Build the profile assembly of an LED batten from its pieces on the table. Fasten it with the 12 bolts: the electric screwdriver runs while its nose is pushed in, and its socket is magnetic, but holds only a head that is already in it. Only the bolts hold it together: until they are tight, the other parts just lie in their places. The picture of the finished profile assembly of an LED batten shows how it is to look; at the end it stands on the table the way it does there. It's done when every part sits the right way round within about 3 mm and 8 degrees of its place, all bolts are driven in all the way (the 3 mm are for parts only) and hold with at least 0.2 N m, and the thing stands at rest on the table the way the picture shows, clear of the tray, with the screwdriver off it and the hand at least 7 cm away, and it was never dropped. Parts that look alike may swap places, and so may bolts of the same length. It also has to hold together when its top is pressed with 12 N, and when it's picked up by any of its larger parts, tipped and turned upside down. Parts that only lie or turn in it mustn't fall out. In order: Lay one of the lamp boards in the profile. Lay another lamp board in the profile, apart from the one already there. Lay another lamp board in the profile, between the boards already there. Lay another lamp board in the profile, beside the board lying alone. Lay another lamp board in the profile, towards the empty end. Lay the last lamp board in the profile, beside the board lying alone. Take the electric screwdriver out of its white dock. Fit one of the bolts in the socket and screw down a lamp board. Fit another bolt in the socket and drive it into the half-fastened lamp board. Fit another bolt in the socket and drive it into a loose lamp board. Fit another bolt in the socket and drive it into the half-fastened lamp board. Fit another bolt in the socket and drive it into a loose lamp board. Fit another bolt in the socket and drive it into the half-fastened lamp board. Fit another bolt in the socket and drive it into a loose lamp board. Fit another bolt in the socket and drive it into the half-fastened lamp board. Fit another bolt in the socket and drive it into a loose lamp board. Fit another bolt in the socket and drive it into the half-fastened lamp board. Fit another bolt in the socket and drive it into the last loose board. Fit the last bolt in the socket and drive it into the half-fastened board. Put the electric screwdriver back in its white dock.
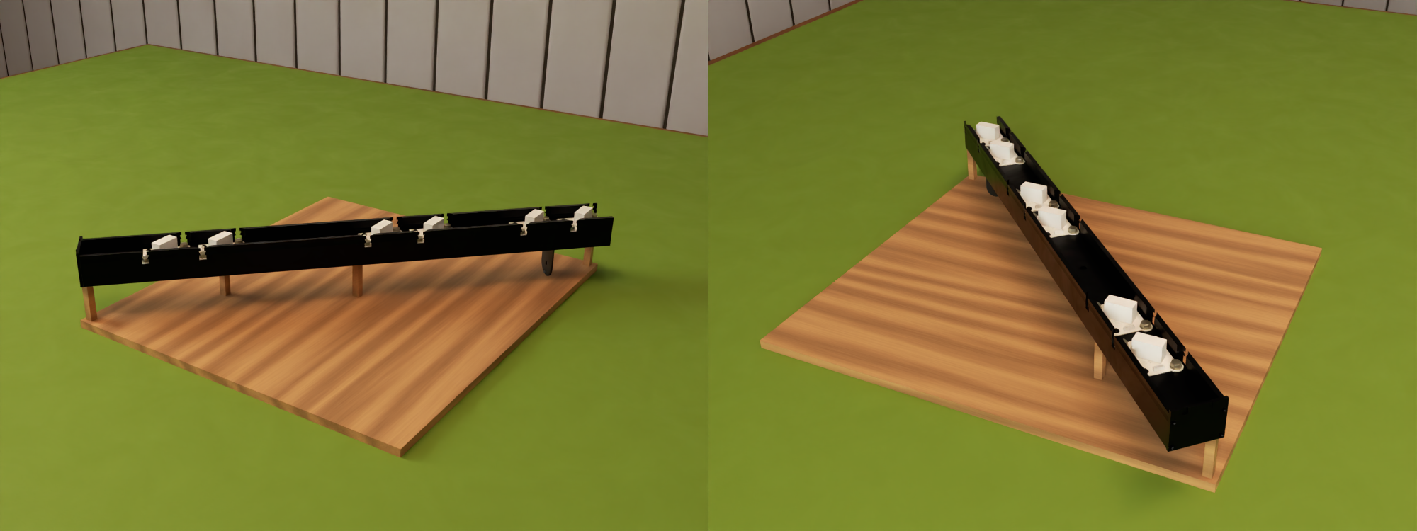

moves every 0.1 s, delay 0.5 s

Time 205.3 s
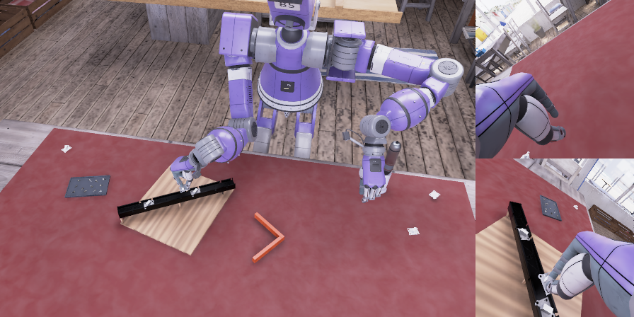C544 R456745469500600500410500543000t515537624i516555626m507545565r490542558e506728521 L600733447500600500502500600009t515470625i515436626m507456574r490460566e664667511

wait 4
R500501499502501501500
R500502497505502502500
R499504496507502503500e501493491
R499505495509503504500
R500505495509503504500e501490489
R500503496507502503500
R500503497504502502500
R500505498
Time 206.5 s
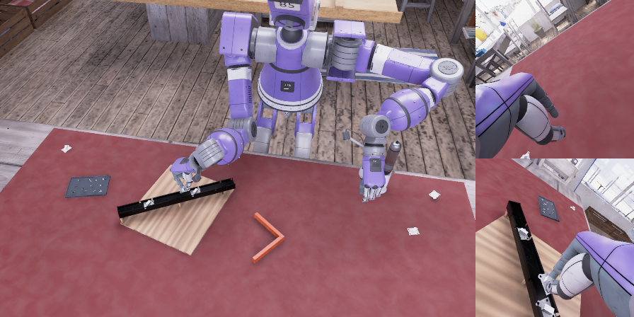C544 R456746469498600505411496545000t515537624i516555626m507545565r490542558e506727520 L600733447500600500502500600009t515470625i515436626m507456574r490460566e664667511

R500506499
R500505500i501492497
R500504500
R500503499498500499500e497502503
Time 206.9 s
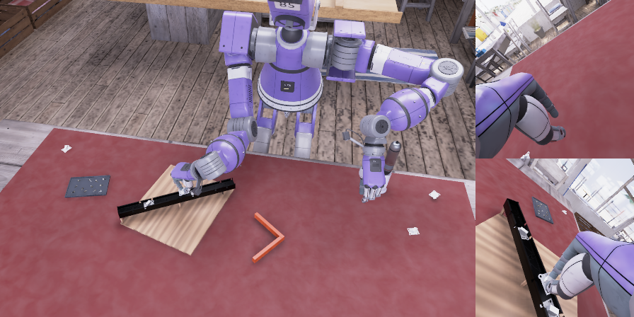C544 R455747467493598517413486547000t515537624i516555626m507545565r490542558e506723516 L600733447500600500502500600009t515470625i515436626m507456574r490460566e664667511

R500502500495500498500
R499501501493500497500e498507507
R499501502492500497500
R499501503491500497500e498509510
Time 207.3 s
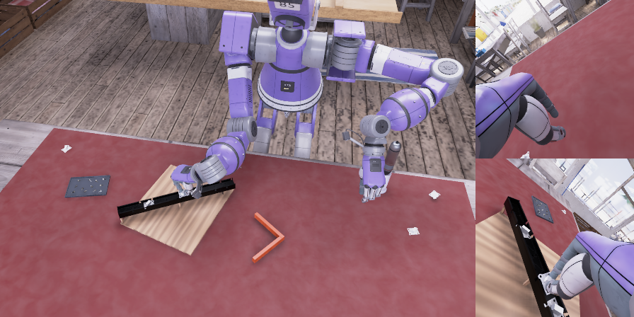C544 R455750467493598518413485548000t515537624i516555626m507545565r490542558e506723516 L600733447500600500502500600009t515470625i515436626m507456574r490460566e664667511

R500502502493500498500
R500502502497500499500e496504505
hold
R500501500
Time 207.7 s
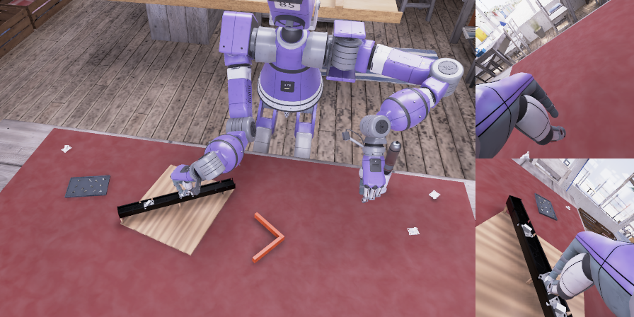C544 R455750467496599510413492549000t514537624i516555626m507545565r490542558e505725517 L600733447500600500502500600009t515470625i515436626m507456574r490460566e664667511

hold
hold
hold
hold
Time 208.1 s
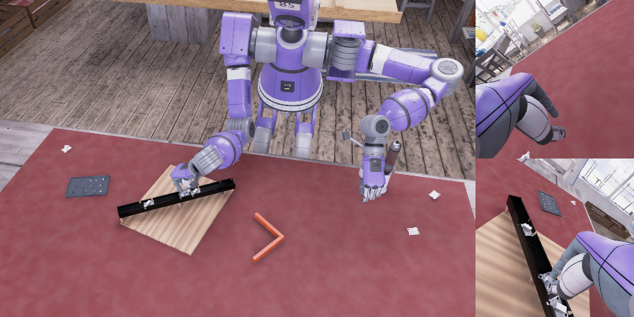C544 R455751468499600501413498549000t515537624i516555626m507545565r490542558e504728521 L600733447500600500502500600009t515470625i515436626m507456574r490460566e664667511

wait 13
Rt502506498i501493498
Rt501503499i501497499
Rt500499500i500500499
Ri500501500
Rt500498500i499502500
Rt500497500i499502500
Rt500495500i499504500
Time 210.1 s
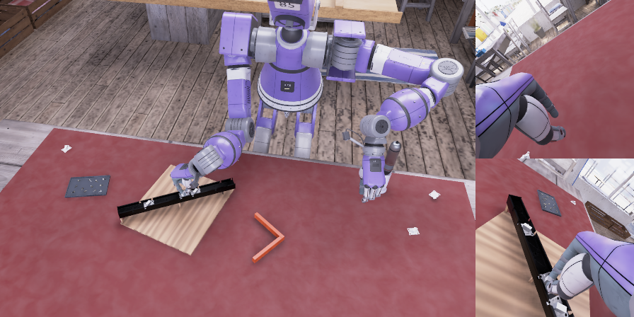C544 R455751468499600502413498549000t515537624i516555626m507545565r490542558e504728521 L600733447500600500502500600009t515470625i515436626m507456574r490460566e664667511

Rt501495500
Rt501495501i499505501
Rt501494502i499505501
R500499500t502493502i499507501
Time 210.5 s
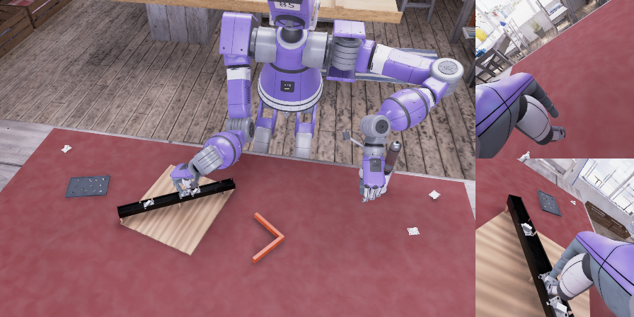C544 R455751468499600502413498549000t514537624i516556626m507545565r490542558e504728521 L600733447500600500502500600009t515470625i515436626m507456574r490460566e664667511

R500495500t502489502i498511501m500498503r500499504
R501491501t503489501i499511500m500500506r500498506e505498497
R503488505499500500500t502490501i499505500m500500506r500498506e512498498
R505485509499500499500t500501500i500498500m499500506r500499504e516498500
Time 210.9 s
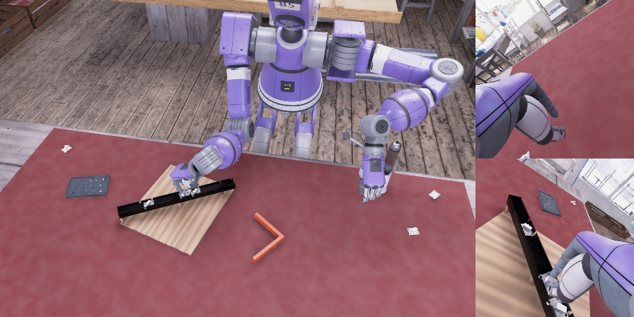C544 R455751468499600502413498549001t514535623i516557625m507545565r490542558e504728521 L600733447500600500502500600009t515470625i515436626m507456574r490460566e664667511

R504489508t499505499i500496500r500500503
R502496503500500500500
Rm500500501
Ri500499500
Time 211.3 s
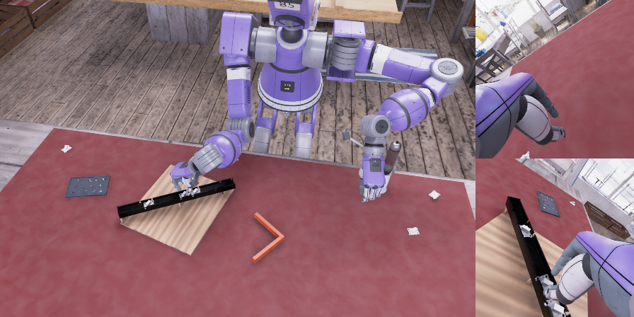C544 R455749468499600502413498549013t515527625i515567626m507544568r490541561e505727520 L600733447500600500502500600009t515470625i515436626m507456574r490460566e664667511

hold
hold
hold
hold
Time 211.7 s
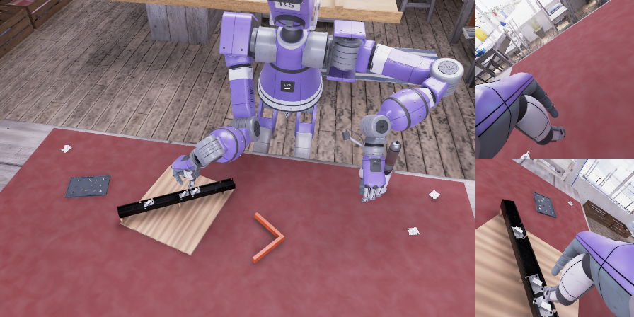C544 R457745471500600500413500549011t515528624i515565625m506543573r490540566e509727520 L600733447500600500502500600009t515470625i515436626m507456574r490460566e664667511

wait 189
R500496500 L500496500
R500490500e505495495 L500489500
R499480500e510490489 L500478500
R499470500e510485485 L499468500
R499464500e509481483 L499464500
R499463500e509479482 L500464500
R500471500e508483486 L500471500501501500500
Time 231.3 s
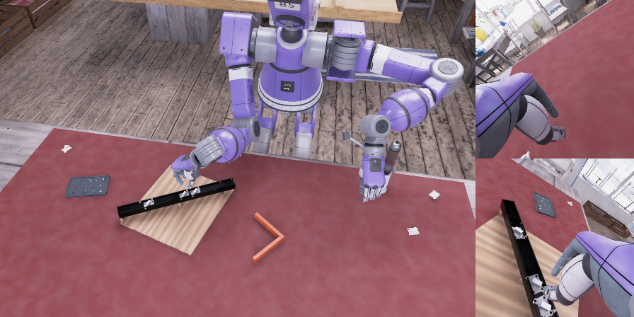C544 R457744471500600500413500549009t515529624i515564625m506543574r490540566e509727520 L600732447500600500502500600009t515470625i515436626m507456574r490460566e664667511

R501480500 L499480499
R501490500 L499490499
R499497500
hold
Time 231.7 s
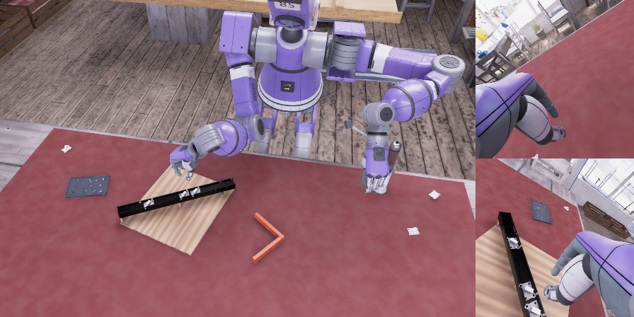C544 R456732471500600500413500549009t515529624i515564625m506543574r490540566e513721514 L600720447500600499501501600009t515470625i515436626m507456574r490460566e665664513

R500500500
L500500500
B500499500
B500494500
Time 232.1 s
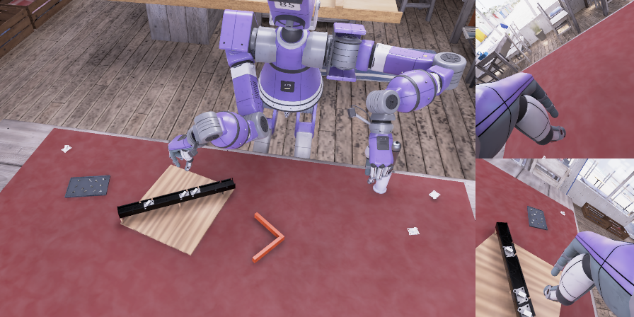C544 R457723471500600500413500549009t515529624i515564625m506543574r490540566e515715510 L600710447500600500502500600009t515470625i515436626m507456574r490460566e665662513

B500486500
B499478500
B499473501
B499472501
B499474500
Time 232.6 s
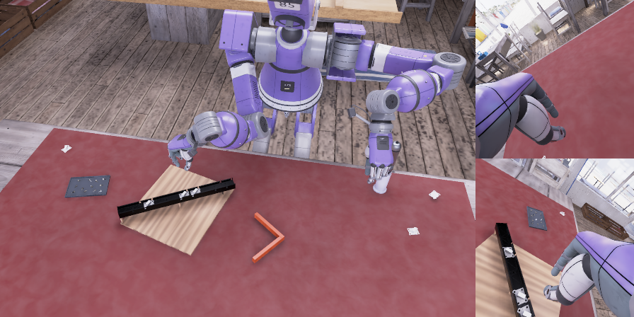C544 R456722471500600500413500549009t515529624i515564625m506543574r490540566e514715510 L600710447500600500502500600009t515470625i515436626m507456574r490460566e665662513

B500481500
B500489500
hold
hold
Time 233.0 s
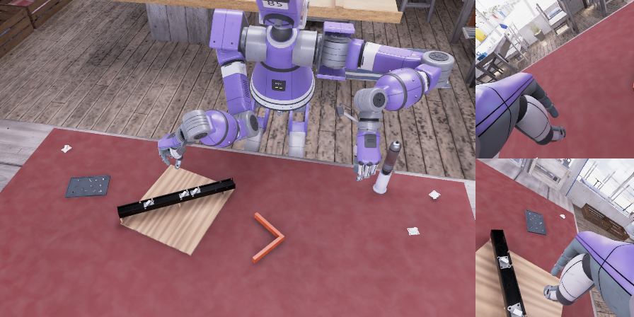C544 R447722473500600500413500549009t515529624i515564625m506543574r490540566e506715512 L590710450500600500502500600009t515470625i515436626m507456574r490460566e657662515

hold
hold
hold
hold
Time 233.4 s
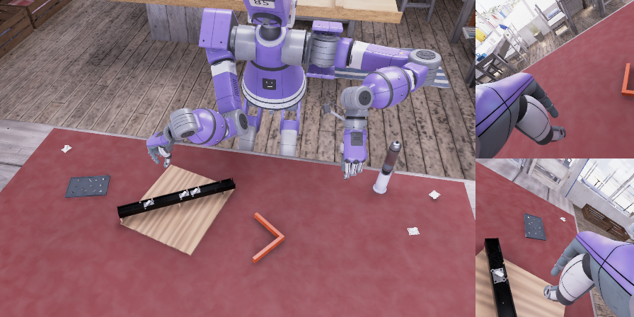C544 R439723475500600500413500549009t515529624i515564625m506543574r490540566e498715514 L582710451500600500502500600009t515470625i515436626m507456574r490460566e648662517

hold
hold
hold
hold
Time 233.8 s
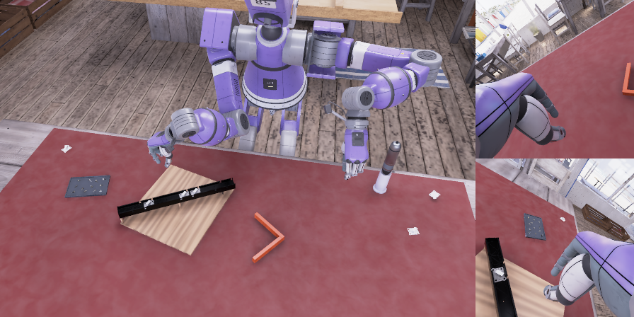C544 R440722475500600500413500549009t515529624i515564625m506543574r490540566e498715514 L583710451500600500502500600009t515470625i515436626m507456574r490460566e648662517

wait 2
R500504500 L500504500e500510499
R500513500e506509498 L500513500e500525498
R500520500501500500500e507515499 L500520500501500500500e500536497
R500523500e505521498 L501524500e500539498
R500526501e504526497 L500526500e500541498
R500520500e504522496 L500521500e500536498
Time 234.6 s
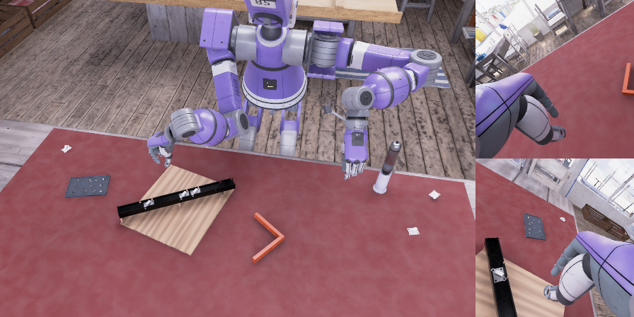C544 R440723475500600500413500549009t515529624i515564625m506543574r490540566e498715514 L583710451500600500502500600009t515470625i515436626m507456574r490460566e648662517

R500513499499500500500e503516496 L500514500499500500500e499529498
Le499520499
hold
hold
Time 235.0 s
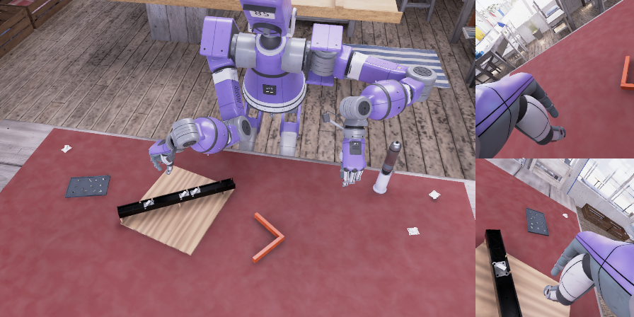C544 R440733475500600501413499549009t515529624i515564625m506543574r490540566e500722513 L583720451500600501502499600009t515470625i515436626m507456574r490460566e648676516

hold
hold
hold
hold
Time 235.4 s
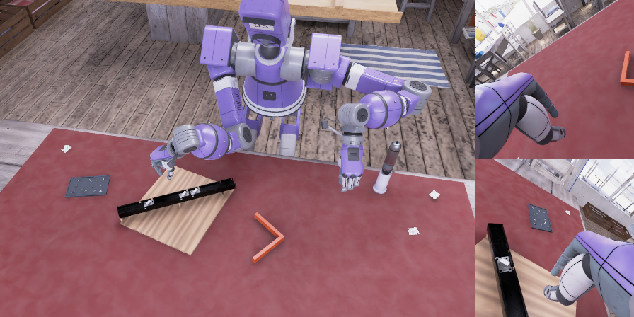C544 R440737475500600500413500549009t515529624i515564625m506543574r490540566e501730512 L583725451500600500502500600009t515470625i515436626m507456574r490460566e648689516

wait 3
R499500501
R493501504500499500500e491506503
R485502508500497500500e481512506
R474503515500495500500e473516509
R464503522500494500500e467518512
R460503525500493500500e464517514
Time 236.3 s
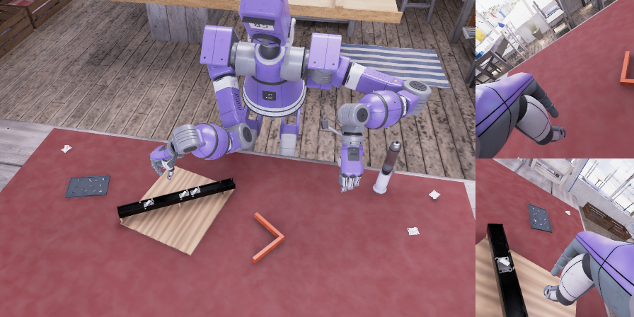C544 R440737475500600501413500549009t515529624i515564625m506543574r490540566e501729512 L583725451500600500502500600009t515470625i515436626m507456574r490460566e648689516

R458504525499492500500e462516517
R458504525499492500500e461514519
R457503525500492500500e463511518
R457503526500492500500
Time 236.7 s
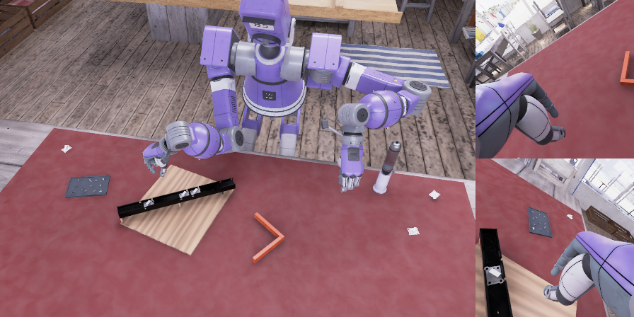C544 R431738480500600501410499544009t515529624i515564625m506543574r490540566e493734514 L583725451500600500502500600009t515470625i515436626m507456574r490460566e648689516

R458503526500493500500
R456504526500493501500
R456504525500492501500
R457504525500492500500
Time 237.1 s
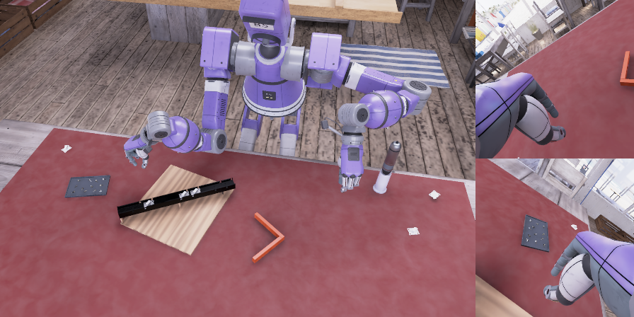C544 R413739491500600500406500533009t515529624i515564625m506543574r490540566e477741521 L583725451500600500502500600009t515470625i515436626m507456574r490460566e648689516

R459504524500492500500
R458504525499492501500
R459505526499493501500
R458504527500493500500
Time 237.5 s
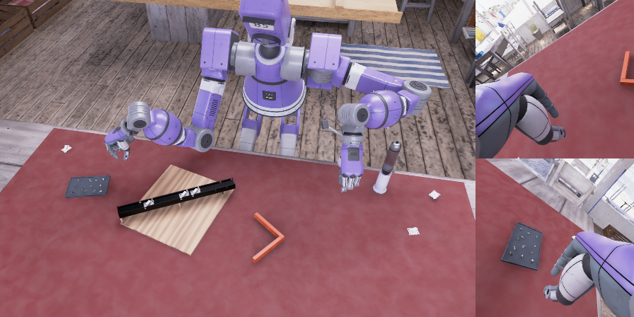C544 R393741502500600501402500522009t515529624i515564625m506543574r490540566e464743528 L583725451500600500502500600009t515470625i515436626m507456574r490460566e648689516

R458504527500492500500
R459504525500492501500
R459505524500493501500
R457505525500493500500
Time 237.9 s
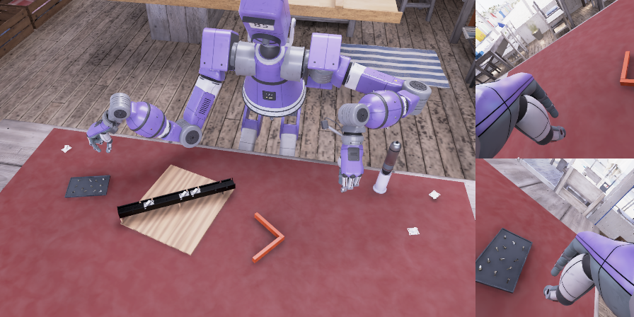C544 R375743513500600500400500510009t515529624i515564625m506543574r490540566e453742534 L583725451500600500502500600009t515470625i515436626m507456574r490460566e648689516

R456505526500492500500e470484526
R456505526499492501500
R457508525499492501500
R463516522500493501500
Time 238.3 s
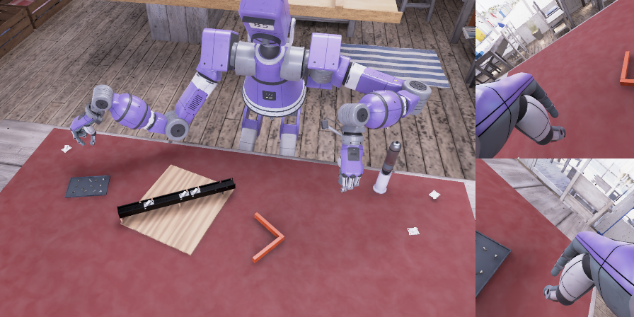C544 R357744525500600500400500498009t515529624i515564625m506543574r490540566e441739541 L583725451500600500502500600009t515470625i515436626m507456574r490460566e648689516

R470522519500493501500
R480521513500495501500
R490516507500497501500
R496510502
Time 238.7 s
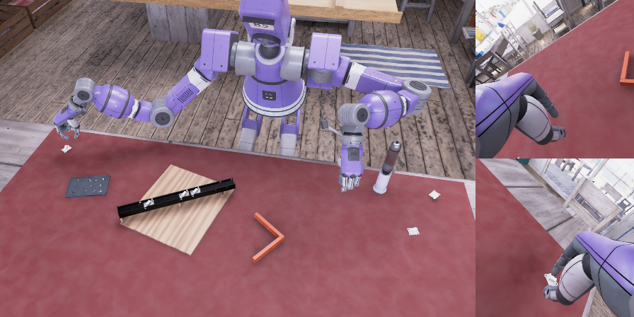C544 R337746536500600500401500486009t515529624i515564625m506543574r490540566e428731552 L583725451500600500502500600009t515470625i515436626m507456574r490460566e648689516

hold
hold
hold
hold
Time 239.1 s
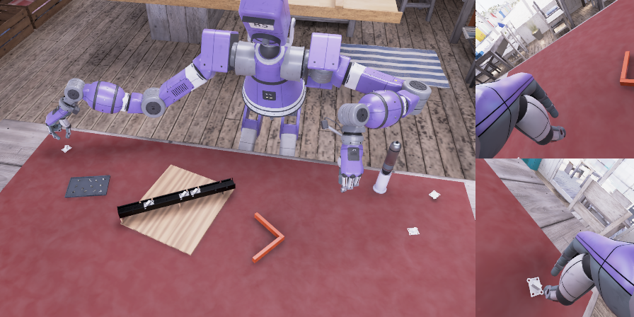C544 R325754543500600500403500477009t515529624i515564625m506543574r490540566e420724559 L583725451500600500502500600009t515470625i515436626m507456574r490460566e648689516

hold
hold
hold
hold
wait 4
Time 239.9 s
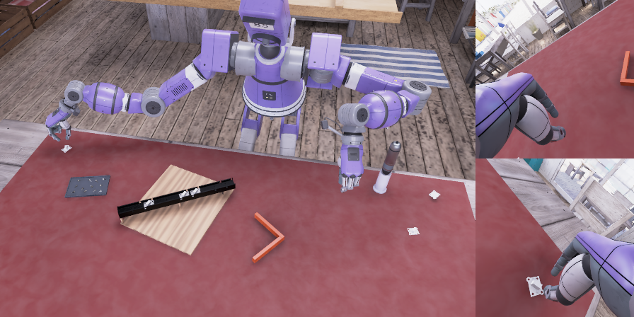C544 R325756544499600500403499476009t515529624i515564625m506543574r490540566e420724559 L583725451500600500502500600009t515470625i515436626m507456574r490460566e648689516

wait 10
R500501500
R501504498500502499500
R502508495500503499500
R502512493500504500500
R502514494500504500500
R501513496
R500511498500501500500
R500507500
R500505500
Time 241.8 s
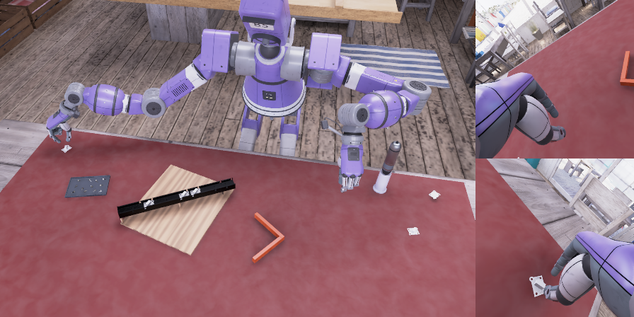C544 R325758542500600500402500479009t515529624i515564625m506543574r490540566e420724558 L583725451500600500502500600009t515470625i515436626m507456574r490460566e648689516

hold
hold
Rt500499501
Rt500503500i501495500
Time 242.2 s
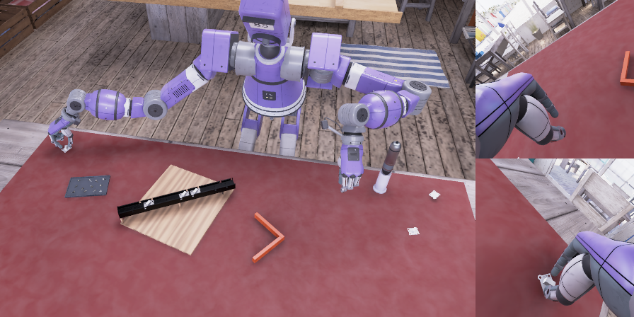C544 R326764541500600500402500483009t515529624i515564625m506543574r490540566e421726557 L583725451500600500502500600009t515470625i515436626m507456574r490460566e648689516

Rt500504500
Rt500505500i501495500
Rt500504500i500495500
Rt500504500i500495500
Rt500504500i501495500
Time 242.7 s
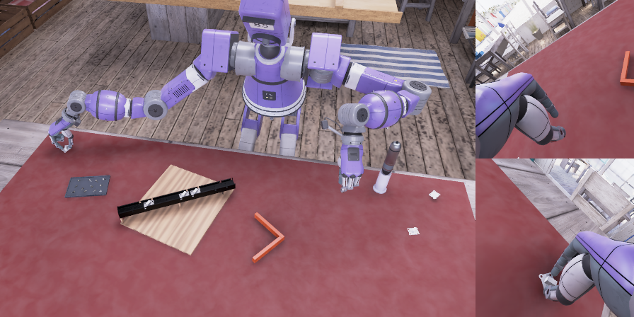C544 R326764541500600500402500483010t515529624i515564625m506543574r490540566e422726557 L583725451500600500502500600009t515470625i515436626m507456574r490460566e648689516

Rt500504500i501495500
Rt500503499i501496498
Rt500506497i501492496m500500497r500500497
hold
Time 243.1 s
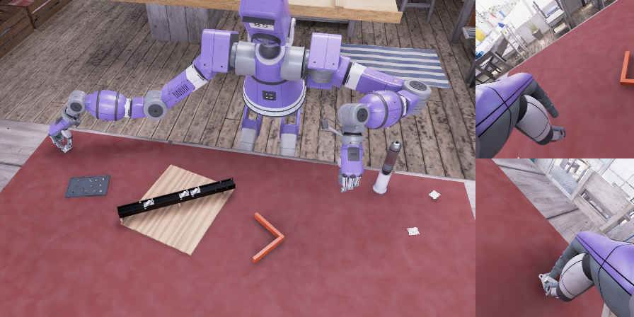C544 R326764541500600500402500483001t515534624i516557626m506544574r490540566e422726557 L583725451500600500502500600009t515470625i515436626m507456574r490460566e648689516

Rt501508498i501492498m500500497r500500497
Rm500500497r500500497
Rm500500497
Rm500500497r500500497
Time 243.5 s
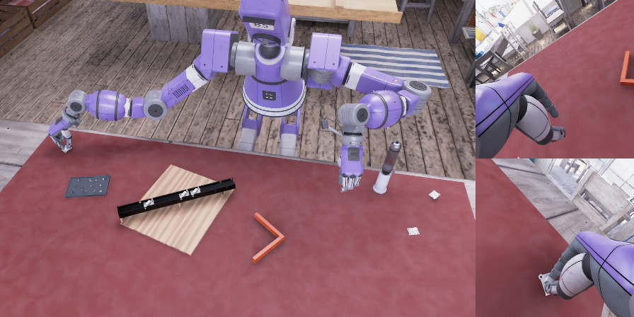C544 R326764541500600500402500483000t515535625i517555626m506544574r490540566e422726557 L583725451500600500502500600009t515470625i515436626m507456574r490460566e648689516

Rm500500497r500501497
Rm500500497
Rr500501498
Rt502508498m500501498r500501499
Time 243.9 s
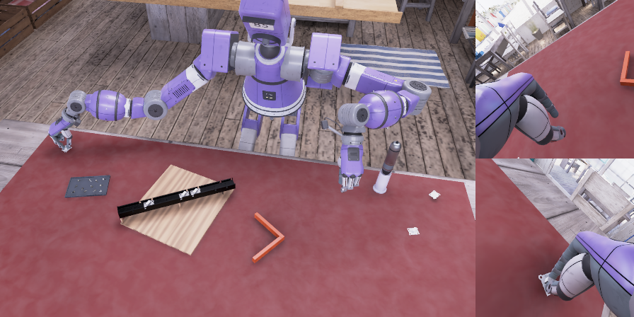C544 R326764541500600500402500483000t515536624i516554626m506544569r490541562e422726557 L583725451500600500502500600009t515470625i515436626m507456574r490460566e648689516

hold
hold
hold
hold
hold
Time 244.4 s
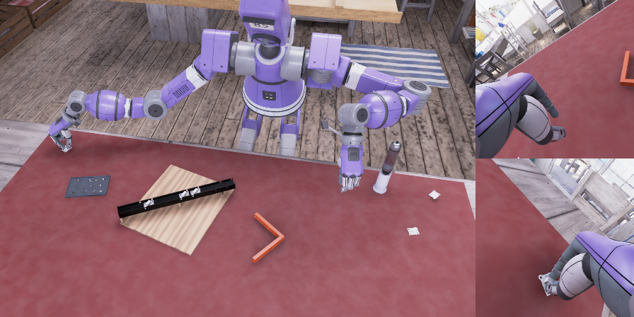C544 R326764541500600500402500483000t515536624i516554626m506544566r490542558e422726557 L583725451500600500502500600009t515470625i515436626m507456574r490460566e648689516

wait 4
R500498500
R501496500
R501491500
R500487500
R499478499500502500500
